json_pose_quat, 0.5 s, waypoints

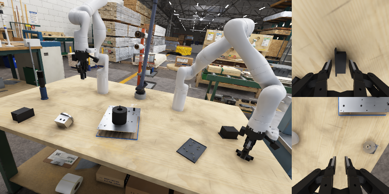R 380 -262 241, 0 0 -100, 96 28 0, 22. L 437 688 30, 0 0 -100, 89 -46 0, 45. Camera 1110 328 501, -89 -22 -39, -28 95 10
{"right": {"position": [0.380, -0.262, 0.241], "rotation": [0.002, -0.602, -0.799, 0.001], "gripper": 0.022}, "left": {"position": [0.437, 0.688, 0.030], "rotation": [0.002, -0.854, -0.521, 0.000], "gripper": 0.045}}

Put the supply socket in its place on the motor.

{"right": {"rotation": [0.002, -0.604, -0.797, 0.001], "gripper": 0.062}, "left": {"position": [0.437, 0.688, 0.033], "gripper": 0.000}}
